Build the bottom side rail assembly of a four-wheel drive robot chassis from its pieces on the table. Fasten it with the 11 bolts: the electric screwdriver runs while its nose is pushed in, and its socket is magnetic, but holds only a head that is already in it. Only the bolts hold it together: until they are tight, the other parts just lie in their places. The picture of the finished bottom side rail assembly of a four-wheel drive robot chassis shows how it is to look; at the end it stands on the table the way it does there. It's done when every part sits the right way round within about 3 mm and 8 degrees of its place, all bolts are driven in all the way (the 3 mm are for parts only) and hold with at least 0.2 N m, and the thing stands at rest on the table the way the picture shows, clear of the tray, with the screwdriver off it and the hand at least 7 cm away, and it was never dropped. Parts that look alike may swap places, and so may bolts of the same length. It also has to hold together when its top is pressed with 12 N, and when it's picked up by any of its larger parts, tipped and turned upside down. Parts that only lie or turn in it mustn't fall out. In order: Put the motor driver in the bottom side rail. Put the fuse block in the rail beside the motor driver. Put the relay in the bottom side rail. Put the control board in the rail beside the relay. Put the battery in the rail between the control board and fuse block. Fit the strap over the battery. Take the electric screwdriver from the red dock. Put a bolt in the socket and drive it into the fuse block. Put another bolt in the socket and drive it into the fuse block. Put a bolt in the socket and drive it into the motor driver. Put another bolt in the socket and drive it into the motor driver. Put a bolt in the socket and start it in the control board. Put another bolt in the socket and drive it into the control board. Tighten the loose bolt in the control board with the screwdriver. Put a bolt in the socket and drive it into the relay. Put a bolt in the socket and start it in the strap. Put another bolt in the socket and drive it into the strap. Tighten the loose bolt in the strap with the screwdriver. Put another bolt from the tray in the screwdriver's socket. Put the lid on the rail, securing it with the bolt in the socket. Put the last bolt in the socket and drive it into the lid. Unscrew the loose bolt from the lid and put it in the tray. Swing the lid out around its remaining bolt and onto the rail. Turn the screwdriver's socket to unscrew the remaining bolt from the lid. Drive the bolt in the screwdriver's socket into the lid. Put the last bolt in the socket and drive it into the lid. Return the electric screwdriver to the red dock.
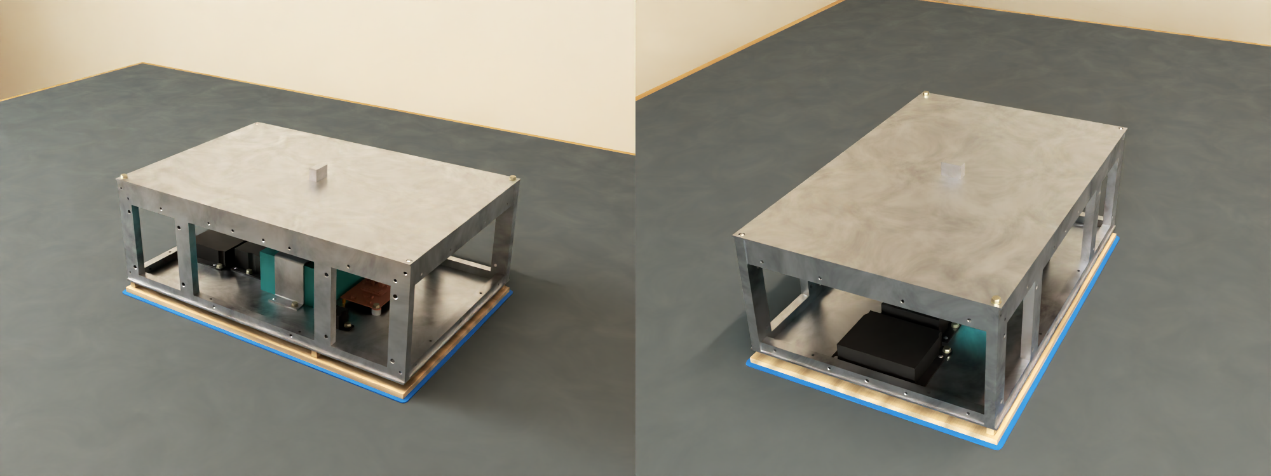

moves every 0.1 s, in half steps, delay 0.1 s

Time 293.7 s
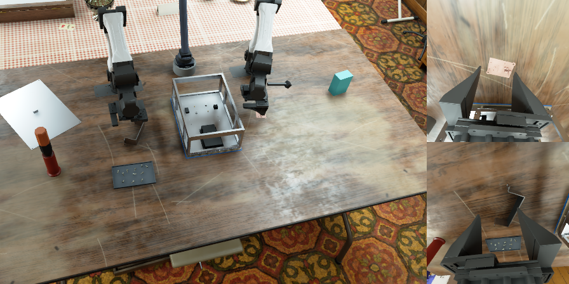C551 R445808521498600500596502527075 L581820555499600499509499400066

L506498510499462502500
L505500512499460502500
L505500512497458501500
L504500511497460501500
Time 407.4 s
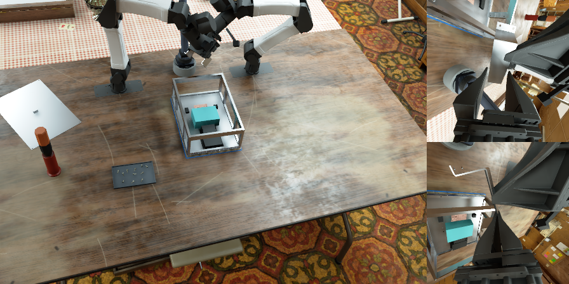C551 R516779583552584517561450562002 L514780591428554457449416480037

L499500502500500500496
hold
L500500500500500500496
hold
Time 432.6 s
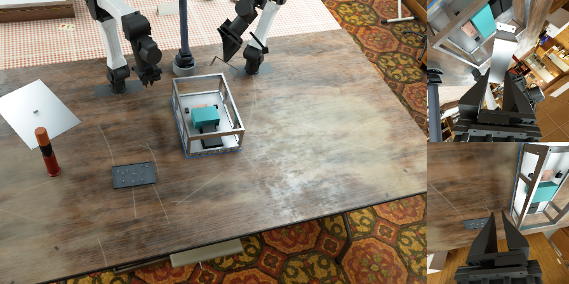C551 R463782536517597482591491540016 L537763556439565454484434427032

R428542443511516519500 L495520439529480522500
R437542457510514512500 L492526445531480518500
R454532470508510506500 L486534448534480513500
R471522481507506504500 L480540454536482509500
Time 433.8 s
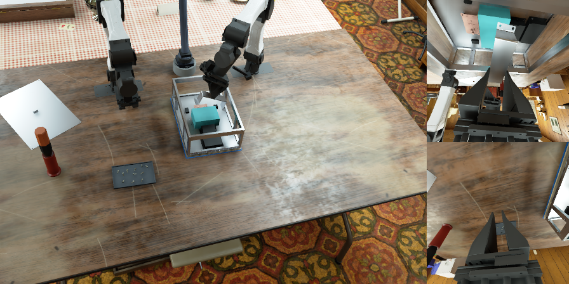C551 R445793522501599490596502527016 L526786534452585479523489403031

L478556504519494467500
L482544509513496471500
L489530508508498479500
L493520505505500487500
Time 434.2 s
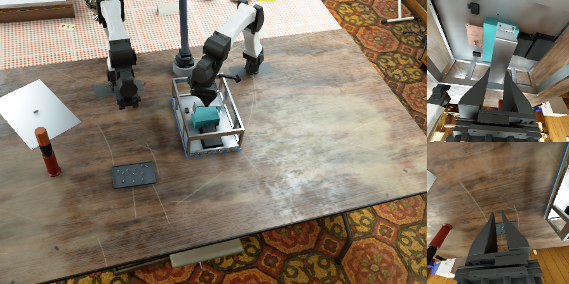C551 R445793522501599490596502527016 L521796534472595489525497403031

L496510504502500492500
hold
hold
hold
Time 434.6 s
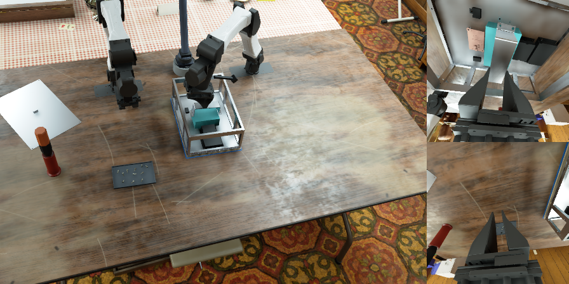C551 R445793522501599490596502527016 L520799535478597491525497403031

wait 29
L500502500502500496500
L499506502502498492500
L498506504502496492500
hold
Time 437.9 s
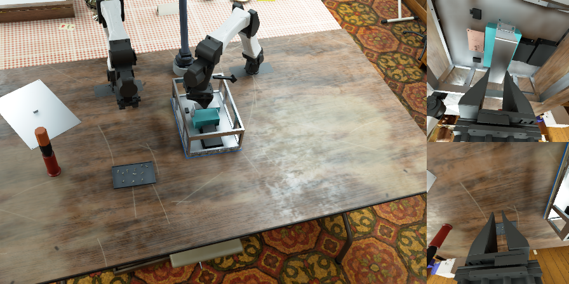C551 R445793522501599490596502527016 L520799535481598492526497403031

hold
L500500500501500498500
hold
hold
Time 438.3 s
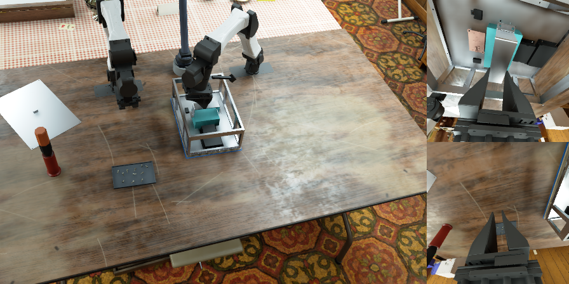C551 R445793522501599490596502527016 L520800535482598492526497404031

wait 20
L502504501
L502506501
L500508500
L498508499
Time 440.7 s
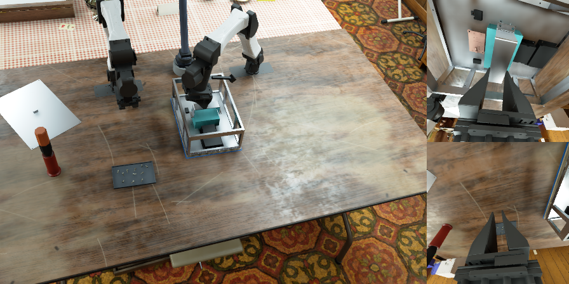C551 R445793522501599490596502527016 L520800536483598493526497404031

L498508499
L500510500498500499500
L500514500
L500518500
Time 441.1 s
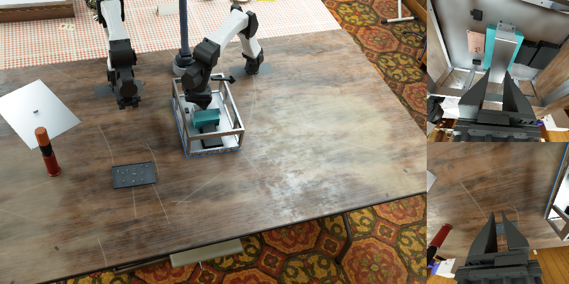C551 R445793522501599490596502527016 L519802536483598492526497404031

L501520498
L500522500
L500522500
L502522496
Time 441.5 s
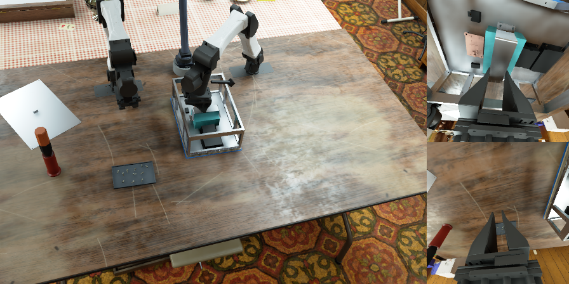C551 R445793522501599490596502527016 L519806536483598492526497403031

L501514498
hold
L501502498
hold
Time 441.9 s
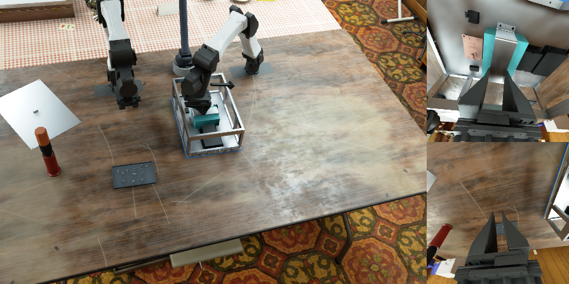C551 R445793522501599490596502527016 L519809536483598492526497403031

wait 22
L502502496498498499500
L502504496
hold
L499502497
hold
hold
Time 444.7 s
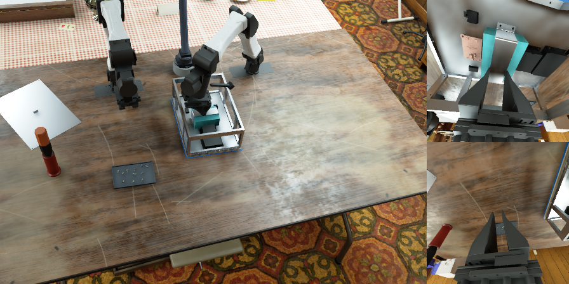C551 R445793522501599490596502527016 L519809536483598492527496404031

hold
L501500498
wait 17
L501502498
L499504497
L501504498
L502506496499500502500
L501506498
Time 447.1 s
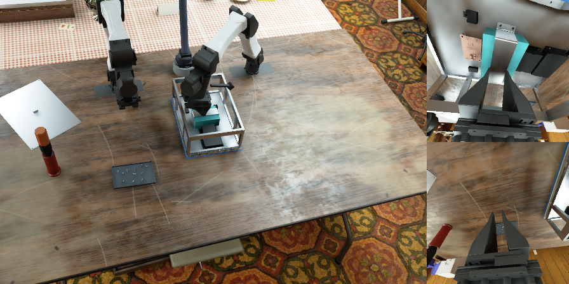C551 R445793522501599490596502527016 L519810535483598492527496404031

L499504497
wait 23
L499500497499500502508
L501496498
L500496500
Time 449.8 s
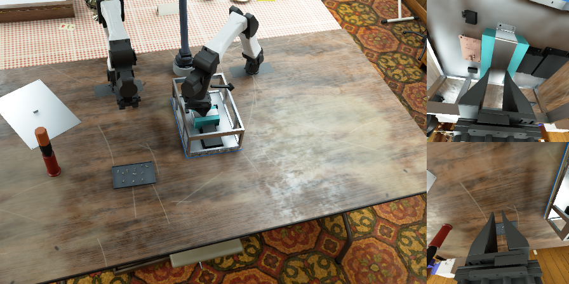C551 R445793522501599490596502527016 L520811535482598492527497404032

hold
L499498497500500500514
L499498497500502500508
L500498500500502500497
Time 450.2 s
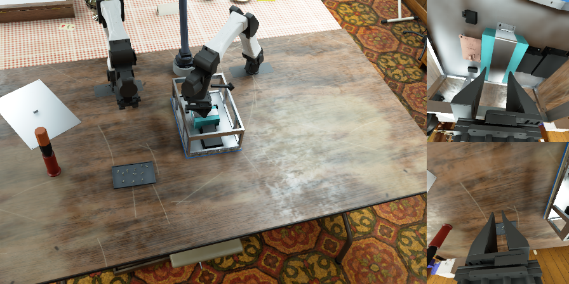C551 R445793522501599490596502527016 L520810535482598491527496404046

L500500500500500500497
hold
hold
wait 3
L500500500500500500503
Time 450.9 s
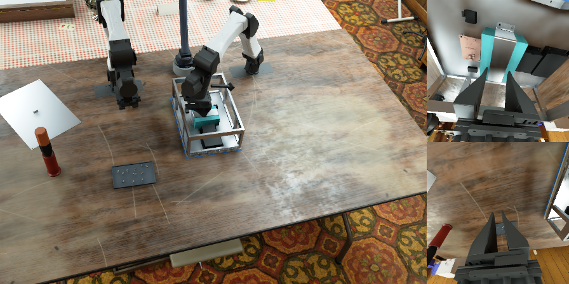C551 R445793522501599490596502527016 L520810535482598492526496404041

hold
L500500500500500500497
hold
hold
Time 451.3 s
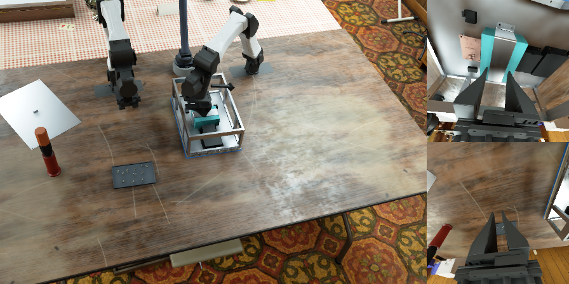C551 R445793522501599490596502527016 L520810535482598492526496404041

hold
hold
hold
L500500500500500500503
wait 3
L502500501500500500503
L502500501500500500503
L500500500500500500497
hold
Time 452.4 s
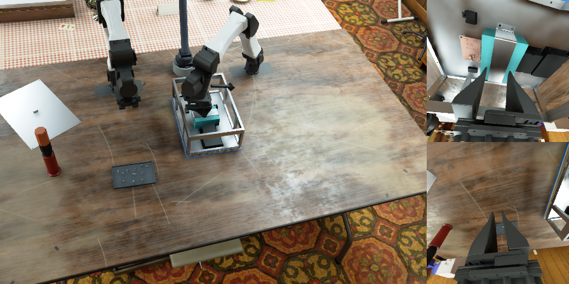C551 R445793522501599490596502527016 L520810535482598492526497404044

hold
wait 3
L500500500500500500503
hold
L501498498500500500497
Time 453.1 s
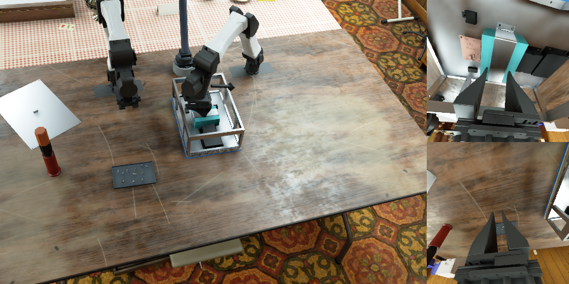C551 R445793522501599490596502527016 L520810535482598492526497404044

hold
L500500500
hold
hold
hold
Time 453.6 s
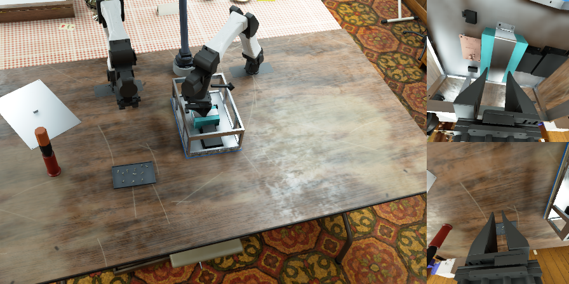C551 R445793522501599490596502527016 L520810535482598492526497404041

hold
L500500500500500500503
hold
L500502500500500500497
hold
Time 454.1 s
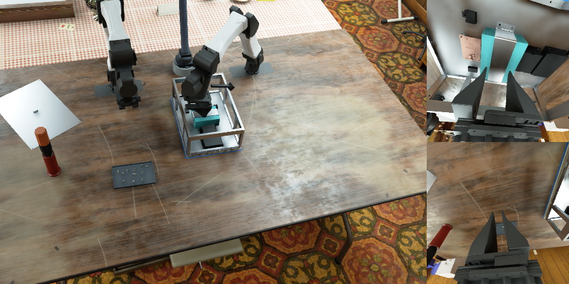C551 R445793522501599490596502527016 L520810535482598492526497404044

hold
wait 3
L500500500500500500503
hold
L501500498500500500497
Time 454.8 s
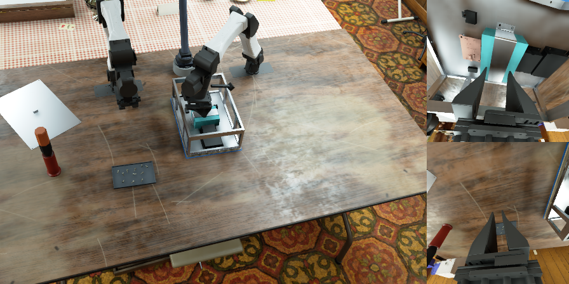C551 R445793522501599490596502527016 L520810535482598492526497404044

hold
hold
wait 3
L500500500500500500503
hold
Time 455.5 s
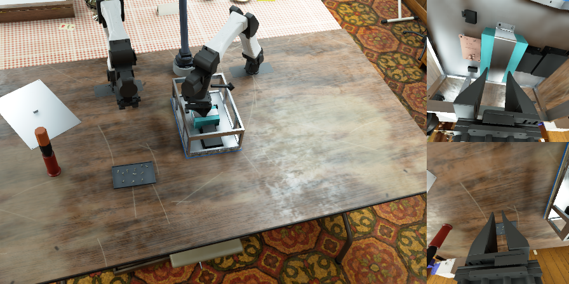C551 R445793522501599490596502527016 L520810535482598492526496404041

L500500500500500500497
hold
hold
hold
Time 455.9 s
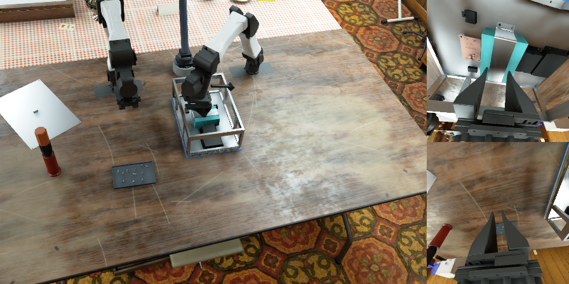C551 R445793522501599490596502527016 L520810535482598492526496404041

hold
hold
L500500500500500500503
hold
L500500500500500500497
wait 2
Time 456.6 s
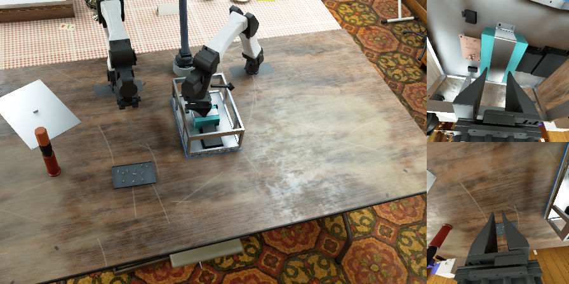C551 R445793522501599490596502527016 L520810535482598492526496404040

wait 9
R499502497498500499500
R493504492496500500500 L500498500
R487506487488502501500 L500494500
R480510474480504504500 L502490501
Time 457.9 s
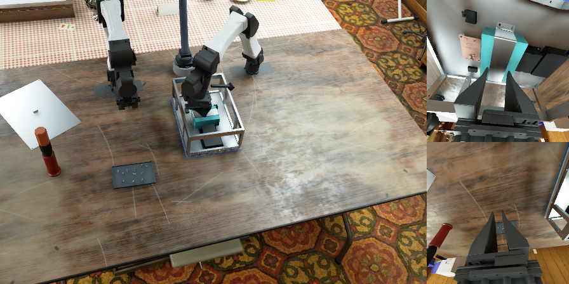C551 R445794521501599488596502527016 L520810535482598492526496404040

R474514462473506504500 L504484500499496502500
R469518451466508505500 L512476499500490504500
R464520444462512505500 L521466497501484507500
R458522441461514507500 L537460494502476510500
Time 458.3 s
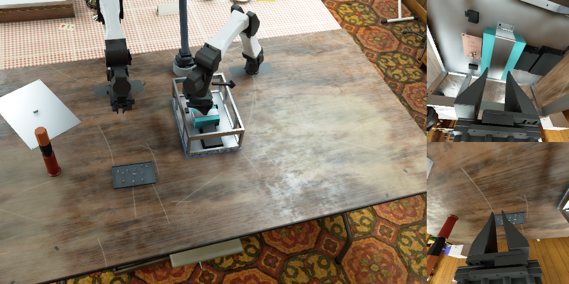C551 R440796514498595470597509521016 L521807535481598491530497405040

R455522439462516508500 L550456494503470513500
R449522436463518511500 L559456498503466513500
R447522435463520511500 L563456503504464511500
R444520438464522509500 L569462506504460509500
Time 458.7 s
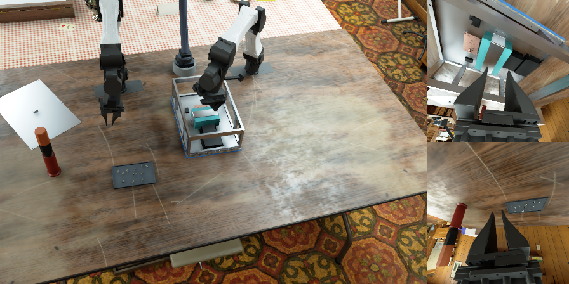C551 R431801503488585448598518507016 L530799535476596487548500413040

R442518442464522509508 L570466508506460505500
R442516446464522509500 L568472516507460504500
R442514451463522506521 L567478523508460502500
R440508454463522506500 L568482525509460500500
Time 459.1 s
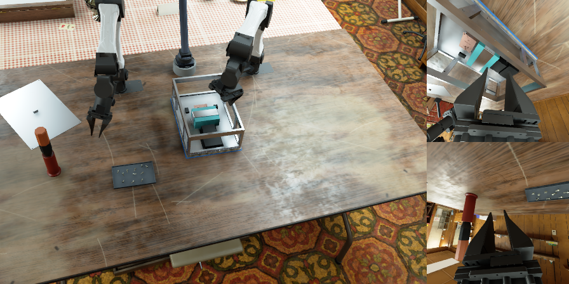C551 R420804492475569433597523487035 L543792537477596484570505428040

R441502457463520506513 L570486526510460498500
R445494463462520508500 L570490526510460498500
R449490468462518508512 L569494528509460496500
R453486474462518505500 L570500531509460496500
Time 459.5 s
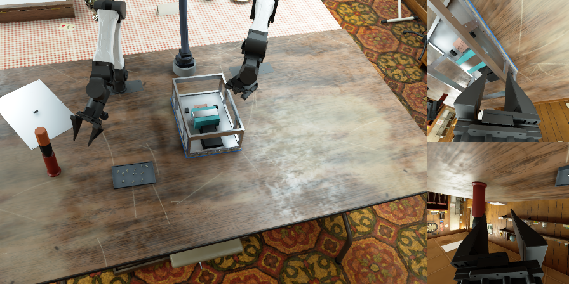C551 R410804485462550422593521469060 L555790542482597485586508449040

R454482479462516505500 L571506533510460494500
R457478483460516504500 L569510537510462494500
R462478487460516504500 L566512538510462494500
R464476491460516504500 L566516538509460496500
